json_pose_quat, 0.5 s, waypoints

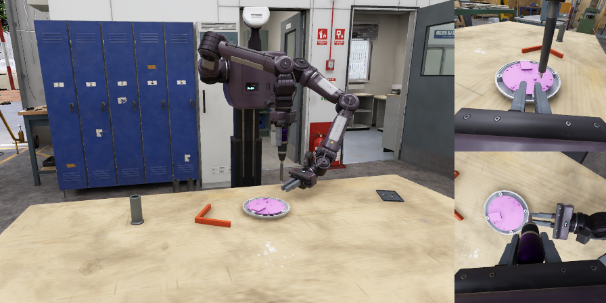R 488 -5 1015, 0 0 -100, -50 86 0, 34. L 497 11 827, 37 -89 -26, -92 -38 0, 12. Base. Camera 1615 -442 1273, -95 18 -24, 19 98 -2
{"right": {"position": [0.488, -0.005, 1.015], "rotation": [0.001, -0.261, 0.965, -0.001], "gripper": 0.034}, "left": {"position": [0.497, 0.011, 0.827], "rotation": [0.336, 0.660, -0.441, 0.506], "gripper": 0.012}, "base": [0.000, 0.000, 0.000]}

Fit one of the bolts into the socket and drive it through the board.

{"right": {"position": [0.487, -0.056, 0.976], "rotation": [0.000, -0.260, 0.966, 0.000], "gripper": 0.000}, "left": {"position": [0.537, -0.053, 0.803], "rotation": [0.283, 0.704, -0.540, 0.365], "gripper": 0.000}}
